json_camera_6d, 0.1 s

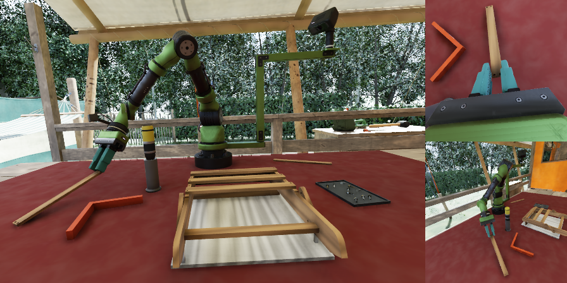R -363 81 624, -24 87 -43, -89 -3 45, 22. Camera 243, -5 -99 -16
{"arm": {"position": [-0.363, 0.081, 0.624], "rotation": [-0.376, -0.496, -0.783, -0.894, -0.027, 0.447], "gripper": 0.022}}

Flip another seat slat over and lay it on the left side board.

{"arm": {"position": [-0.364, 0.031, 0.625], "rotation": [-0.374, -0.399, -0.837, -0.909, -0.021, 0.416], "gripper": 0.021}}
